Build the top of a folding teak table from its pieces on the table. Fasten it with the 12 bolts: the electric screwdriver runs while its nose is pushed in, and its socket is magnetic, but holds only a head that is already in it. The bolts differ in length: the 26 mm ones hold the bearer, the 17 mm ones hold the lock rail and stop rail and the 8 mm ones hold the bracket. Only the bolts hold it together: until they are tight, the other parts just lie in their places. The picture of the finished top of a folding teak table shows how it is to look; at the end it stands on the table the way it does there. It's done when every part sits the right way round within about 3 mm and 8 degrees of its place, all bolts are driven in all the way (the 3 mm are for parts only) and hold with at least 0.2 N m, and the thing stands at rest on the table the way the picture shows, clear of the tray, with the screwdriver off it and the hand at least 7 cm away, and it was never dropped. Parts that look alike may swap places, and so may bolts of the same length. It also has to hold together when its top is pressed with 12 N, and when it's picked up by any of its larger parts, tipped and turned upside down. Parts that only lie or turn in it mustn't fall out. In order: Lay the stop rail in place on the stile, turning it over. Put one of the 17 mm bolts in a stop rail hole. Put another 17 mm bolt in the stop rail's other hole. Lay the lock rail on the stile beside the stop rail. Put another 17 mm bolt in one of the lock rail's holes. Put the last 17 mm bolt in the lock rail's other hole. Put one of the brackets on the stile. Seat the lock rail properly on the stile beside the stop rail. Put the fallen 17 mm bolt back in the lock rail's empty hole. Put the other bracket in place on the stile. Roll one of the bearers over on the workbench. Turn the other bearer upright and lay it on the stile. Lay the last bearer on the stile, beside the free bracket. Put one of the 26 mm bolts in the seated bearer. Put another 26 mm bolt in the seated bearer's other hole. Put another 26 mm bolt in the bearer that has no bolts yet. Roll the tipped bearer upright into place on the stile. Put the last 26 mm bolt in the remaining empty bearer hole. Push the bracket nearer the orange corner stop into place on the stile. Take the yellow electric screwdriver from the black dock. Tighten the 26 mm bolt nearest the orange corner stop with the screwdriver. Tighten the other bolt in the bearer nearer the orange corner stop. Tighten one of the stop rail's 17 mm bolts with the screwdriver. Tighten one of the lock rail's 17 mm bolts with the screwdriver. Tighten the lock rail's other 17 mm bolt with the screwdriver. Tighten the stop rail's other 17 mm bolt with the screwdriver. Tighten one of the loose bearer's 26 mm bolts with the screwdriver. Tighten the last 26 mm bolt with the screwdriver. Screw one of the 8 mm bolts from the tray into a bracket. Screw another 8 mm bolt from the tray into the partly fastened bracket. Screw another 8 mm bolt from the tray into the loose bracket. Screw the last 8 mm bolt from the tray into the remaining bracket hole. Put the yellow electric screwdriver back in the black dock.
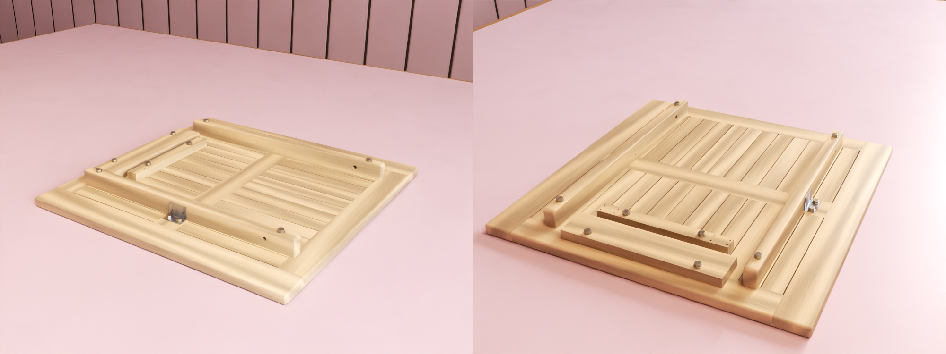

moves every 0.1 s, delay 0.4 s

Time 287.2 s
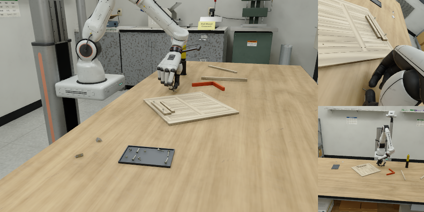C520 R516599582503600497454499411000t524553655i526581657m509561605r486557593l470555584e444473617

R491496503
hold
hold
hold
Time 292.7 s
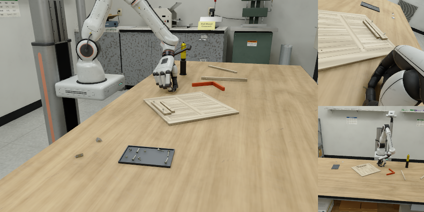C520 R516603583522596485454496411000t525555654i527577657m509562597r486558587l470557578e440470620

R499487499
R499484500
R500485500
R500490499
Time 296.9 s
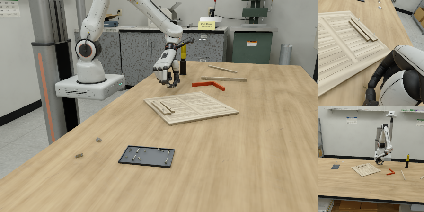C520 R515595575524597490434509425000t525555654i526576656m509562597r486558586l470557578e436469616

R498497482507516496500
R498497482508516497500
R498497482508516497500
R497497483507516496500
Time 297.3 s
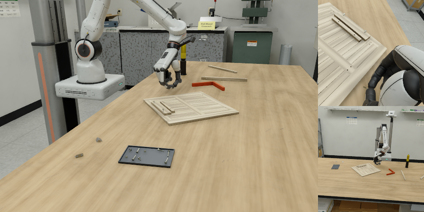C520 R515594568527596496419521446000t525555654i526576656m509562597r486558586l470557578e437469611

R497496483507516496500
R498496483508516496500
R498497483508516496500
R497498482508516496500
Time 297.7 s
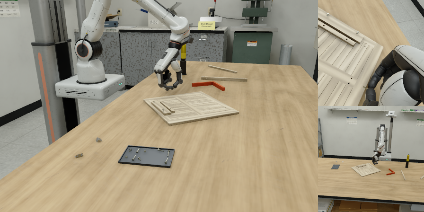C520 R515593560532595499409530470000t525555654i526576656m509562597r486558586l470557578e438471605

R498497483508515496500
R498497483508516496500
R498497483507516497500
R497497484507515497500
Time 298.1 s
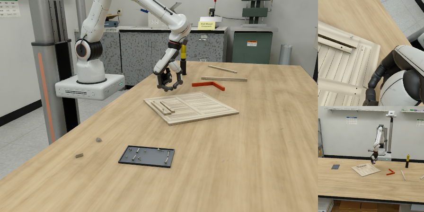C520 R514591553538593501407538498000t525555654i526576656m509562597r486558586l470557578e439472600

R497497484508515496500
R497498484508516496500
R498497483507516496500
R498497484507516496500
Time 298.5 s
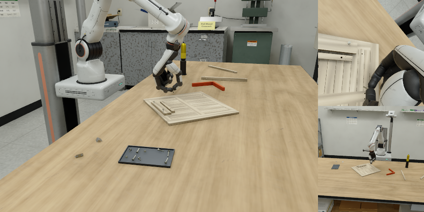C520 R514590545543590502412541525000t525555654i526576656m509562597r486558586l470557578e439474593

R497497484508516496500
R497497484508516496500
R498497484507516495500
R498497485507516495500
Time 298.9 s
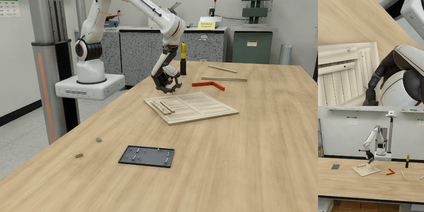C520 R513589538548588501424541550000t525555654i526576656m509562597r486558586l470557578e439476587

R498497485507516496500
R498497484508516496500
R497497484508516496500
R497497485507516496500
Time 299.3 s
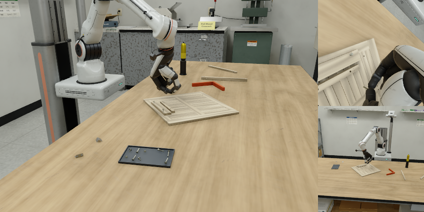C520 R513588531553585499441538572000t525555654i526576656m509562597r486558586l470557578e437478581

R498497485507516496500t500502499
R498497485507516496500
R498497484507516495500
R498497485507516495500
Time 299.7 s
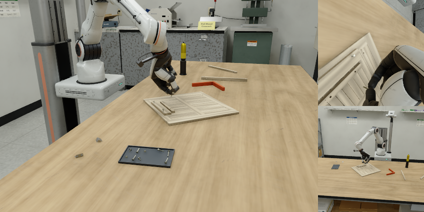C520 R513587524557582495463530588000t525555654i526576656m509562597r486558586l470557578e435480575

R498497485507516496500
R498496485507516496500
R499496486507515496500
R498497488506513496500
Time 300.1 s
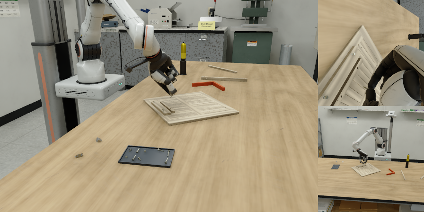C520 R512586516559580490488521597000t525555654i526576656m509562597r486558586l470557578e432482571

R498498490504512497500
R499498494503508498500
R499498497501504498500
R499498499500502499500
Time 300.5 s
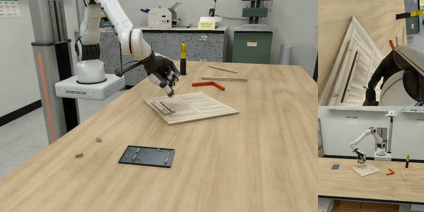C520 R512585510560578485510511599000t525555654i526576656m509562597r486558586l470557578e429483568

hold
hold
hold
hold
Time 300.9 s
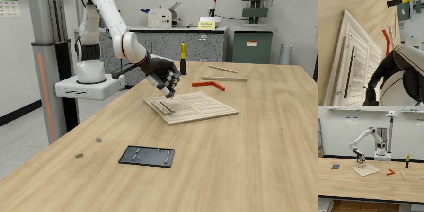C520 R512584505561577481525503597000t525555654i526576656m509562597r486558586l470557578e427483567

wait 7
R499500501
R499507500
R498514500
R498518499
R498516499
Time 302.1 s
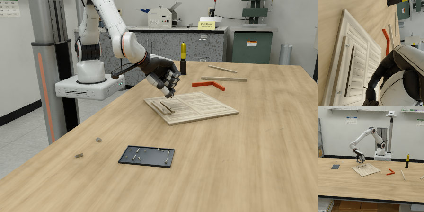C520 R512584505561577481526504597000t525555654i526576656m509562597r486558586l470557578e427483567

R499510500
hold
hold
hold
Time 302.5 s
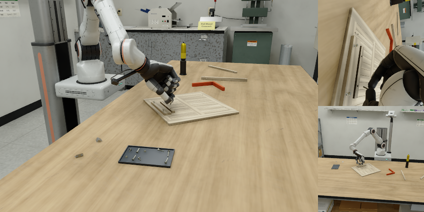C520 R511591505561577481526503597000t525555654i526576656m509562597r486558586l470557578e428485565

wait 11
R499500501
R499501501
R499503501
R500502501
R501501501
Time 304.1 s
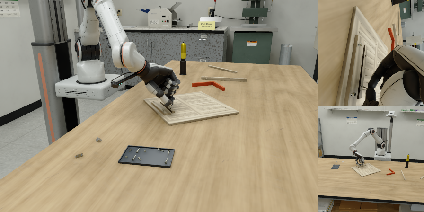C520 R511592505561577481526504597000t525555654i526576656m509562597r486558586l470557578e428486564

R501500502
R501500502
hold
R501500501
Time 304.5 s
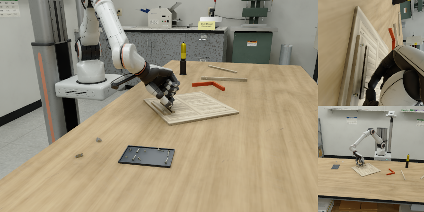C520 R511594505561577481526504597000t525555654i526576656m509562597r486558586l470557578e429486563

hold
hold
R499499501
R499500501
